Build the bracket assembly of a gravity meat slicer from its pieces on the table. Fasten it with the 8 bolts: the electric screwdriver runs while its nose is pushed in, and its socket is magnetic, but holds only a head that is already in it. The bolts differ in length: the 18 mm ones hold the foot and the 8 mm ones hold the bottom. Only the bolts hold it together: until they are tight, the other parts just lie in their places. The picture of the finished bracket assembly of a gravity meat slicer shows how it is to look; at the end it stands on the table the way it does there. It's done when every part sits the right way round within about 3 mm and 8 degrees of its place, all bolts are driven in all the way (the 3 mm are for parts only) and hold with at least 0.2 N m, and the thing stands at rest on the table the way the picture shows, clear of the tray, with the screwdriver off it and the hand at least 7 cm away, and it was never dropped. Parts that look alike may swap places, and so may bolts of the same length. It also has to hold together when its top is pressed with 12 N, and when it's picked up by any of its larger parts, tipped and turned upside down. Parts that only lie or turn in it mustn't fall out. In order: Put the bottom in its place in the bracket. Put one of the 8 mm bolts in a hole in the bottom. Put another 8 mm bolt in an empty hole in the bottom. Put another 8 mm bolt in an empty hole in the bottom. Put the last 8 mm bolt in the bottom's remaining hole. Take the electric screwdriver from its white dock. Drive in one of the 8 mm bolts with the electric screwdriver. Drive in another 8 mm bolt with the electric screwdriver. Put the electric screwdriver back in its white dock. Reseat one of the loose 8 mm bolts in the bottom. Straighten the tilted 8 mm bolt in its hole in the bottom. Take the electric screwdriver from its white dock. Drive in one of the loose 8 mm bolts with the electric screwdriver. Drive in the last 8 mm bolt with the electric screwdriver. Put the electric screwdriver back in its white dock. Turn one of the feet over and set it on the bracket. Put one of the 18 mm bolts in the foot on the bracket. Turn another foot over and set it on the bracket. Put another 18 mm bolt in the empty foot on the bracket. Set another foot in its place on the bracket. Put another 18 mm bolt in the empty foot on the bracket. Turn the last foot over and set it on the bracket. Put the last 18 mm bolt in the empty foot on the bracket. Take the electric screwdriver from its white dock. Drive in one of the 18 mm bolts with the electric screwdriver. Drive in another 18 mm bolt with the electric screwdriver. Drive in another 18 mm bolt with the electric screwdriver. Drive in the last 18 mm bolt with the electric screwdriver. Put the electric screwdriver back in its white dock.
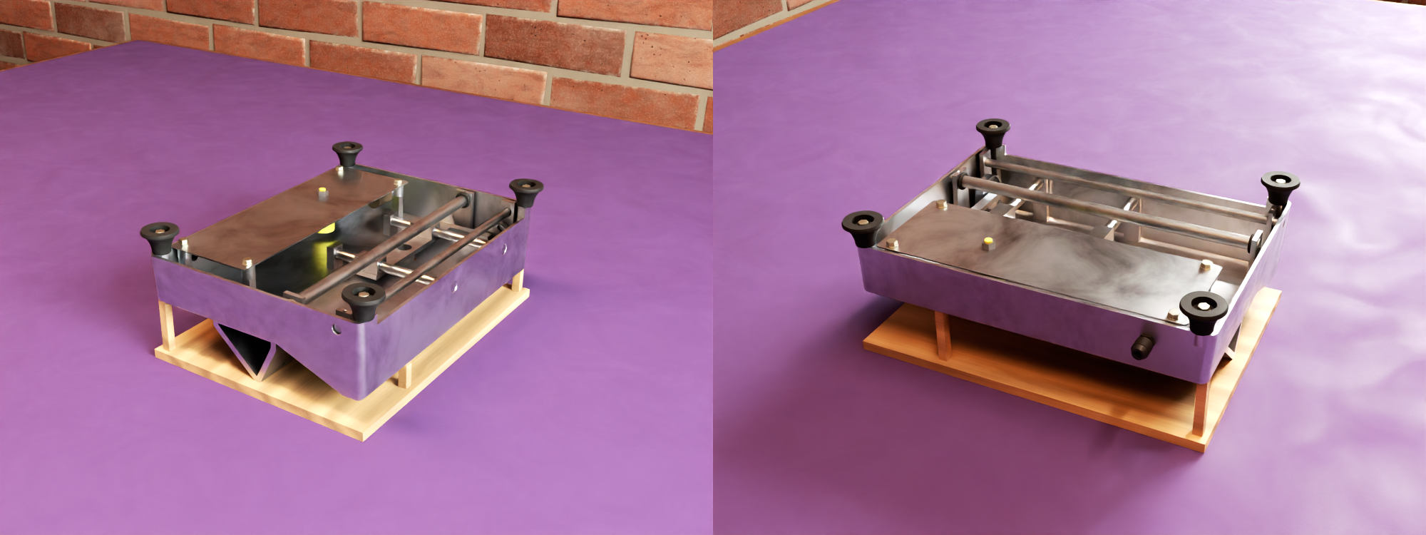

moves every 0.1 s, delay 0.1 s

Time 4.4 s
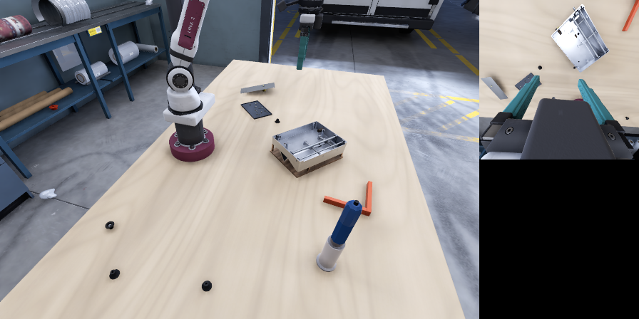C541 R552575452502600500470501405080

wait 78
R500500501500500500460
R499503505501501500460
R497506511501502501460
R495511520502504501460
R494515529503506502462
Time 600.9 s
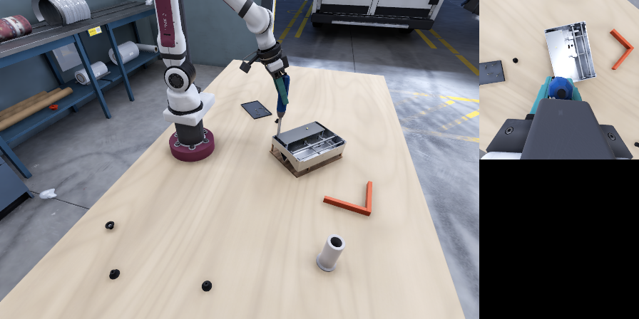C541 R538597431537593507520499402029

hold
hold
hold
hold
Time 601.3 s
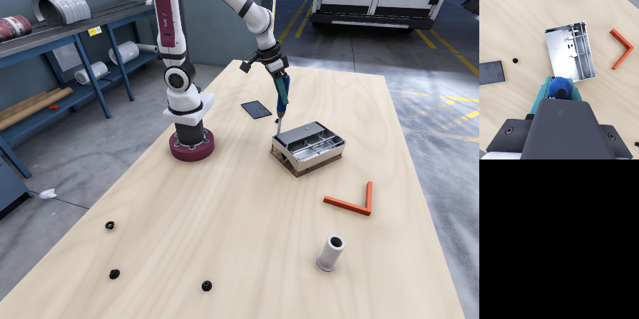C541 R538597431537593506519499402029

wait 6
R500502500500499500500
R500499500500497500500
R500495500500496501500
R500492500
R500492500
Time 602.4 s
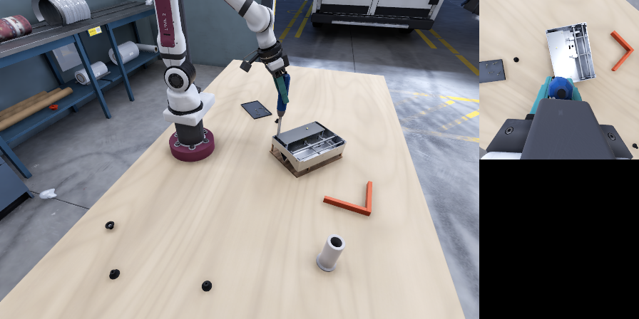C541 R538596431537593508522499403029

R500494500
hold
hold
hold
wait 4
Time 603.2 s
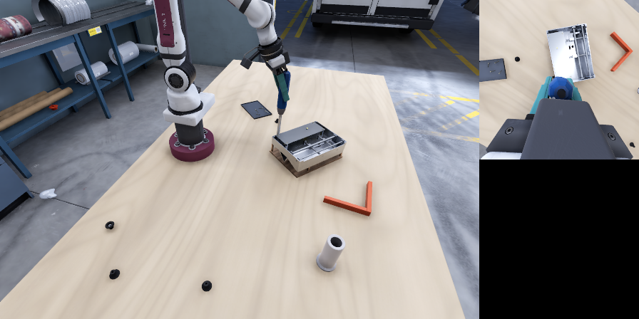C541 R538594431536593508523499403029

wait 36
R500496500
R500489500
R501485493500501499500
R504486481500504499500
R506490467500507500500
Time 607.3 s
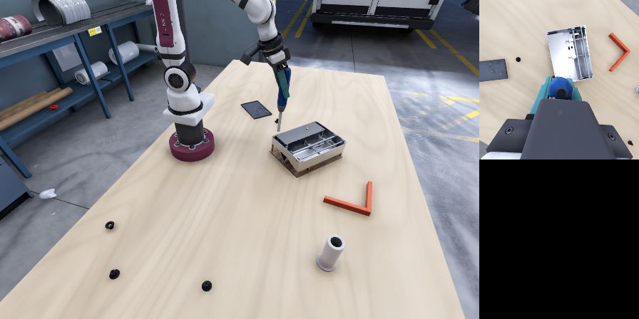C541 R539590429537593508522499402029

R507494454500510500500
R508496446499512500500
R509497443499513500500
R509497442499512500500
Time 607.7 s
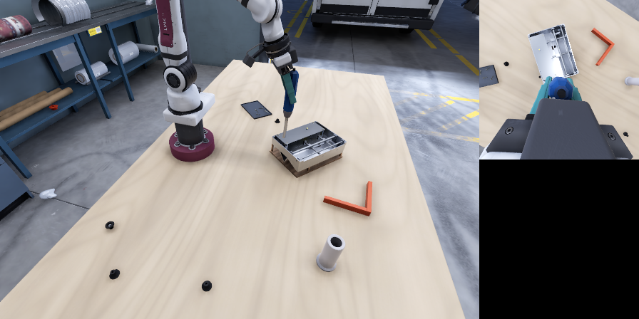C541 R541588413537593504510501401029

R509497441499512499500
R509498440498513499500
R510498442498513500500
R510499444499512500500
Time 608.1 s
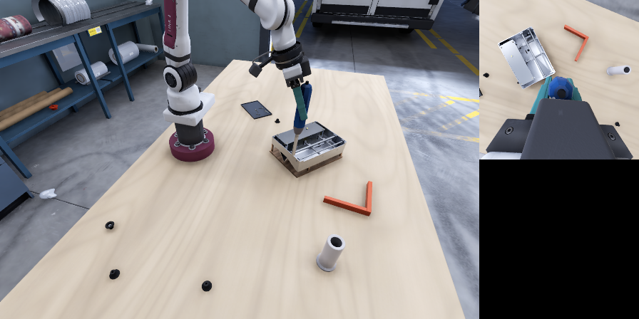C541 R546587386538593497491500400029

R511500444499512499500
R511500443499513499500
R510498442498513500500
R510497443499512500500
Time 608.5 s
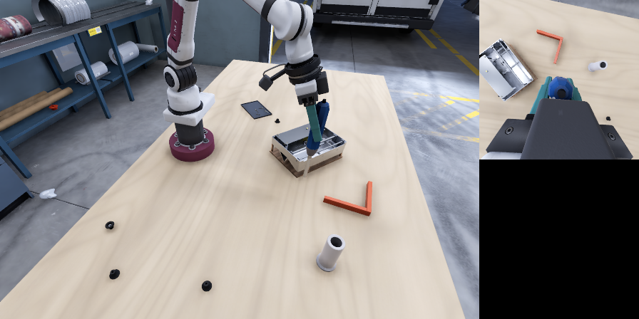C541 R550587362536593491474501404029

R511497443499512499500
R512497443499513499500
R511496442498513499500
R509497445498512499500
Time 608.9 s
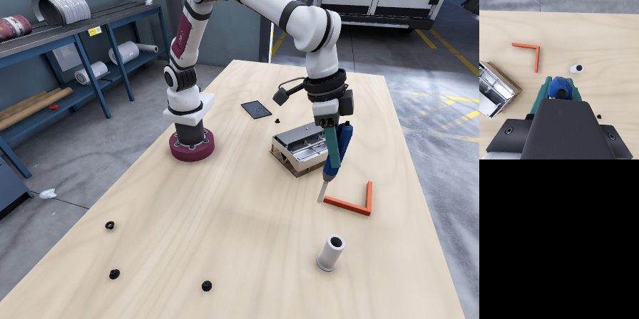C541 R554586339534593485457501410029

R506501453498510499500
R504506464499507499500
R503510477499504499500
R502512488499503499500
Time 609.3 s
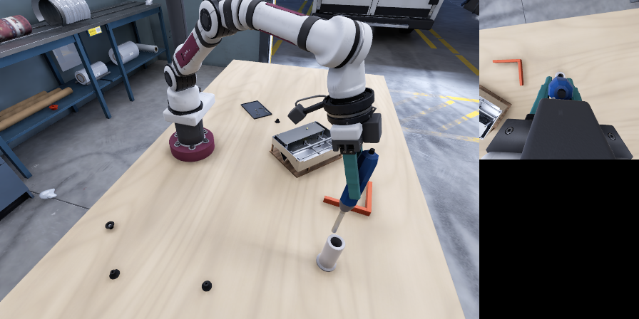C541 R557588321532593480447500415029

R501511496
R500508500
R499505501
R500503500
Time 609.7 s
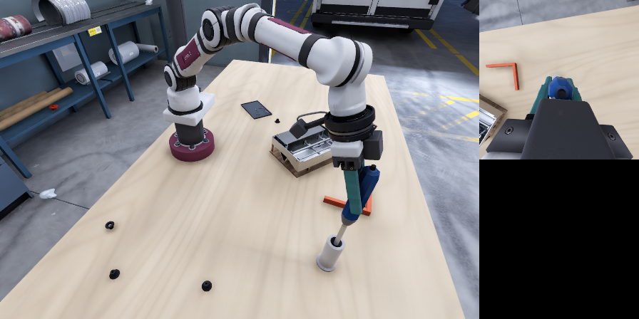C541 R557592320532592479445500416029

R500503500
R501502501
R501501501
R500501500
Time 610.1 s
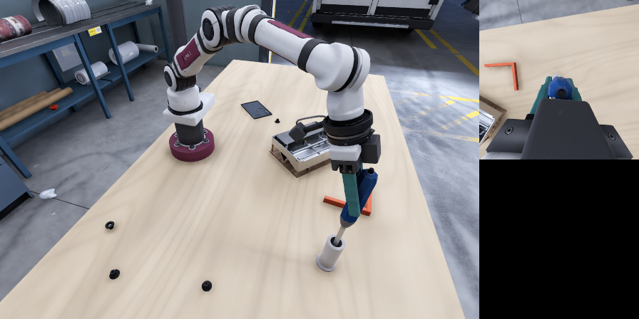C541 R557593320532592479445500416029

hold
hold
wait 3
R500501500
R500504500
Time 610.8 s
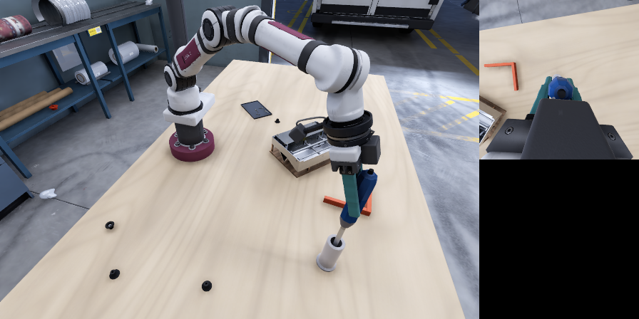C541 R557594320532592479445500416029

R500506500
R500507501
R500508501
R500507500
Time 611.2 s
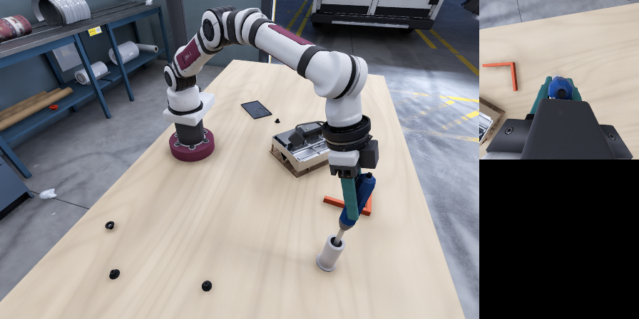C541 R557596320532592479445500416029

R499508500
R499508500
R500509500
R500511500
